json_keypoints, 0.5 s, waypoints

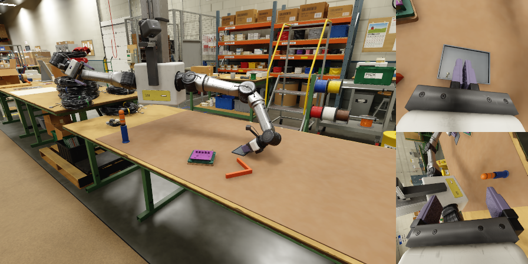R 365 -280 425, -20 84 -50, 44 -38 -82, 92. L 267 622 25, -31 -76 -57, -92 38 0, 4. Base. Camera 1393 707 537, -89 -29 -35, -30 96 -2
{"right": {"points": [389.1, -381.1, 484.4, 340.3, -258.7, 470.6, 389.6, -300.9, 379.0]}, "left": {"points": [305.2, 712.7, 93.7, 256.2, 626.3, 25.4, 278.7, 616.9, 25.4]}, "base": [0.0, 0.0, 0.000]}

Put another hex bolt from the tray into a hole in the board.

{"right": {"points": [388.8, -381.4, 484.6, 340.0, -259.0, 470.8, 389.3, -301.2, 379.2]}, "left": {"points": [307.6, 697.9, 148.4, 261.7, 612.8, 76.7, 280.2, 605.2, 76.6]}}
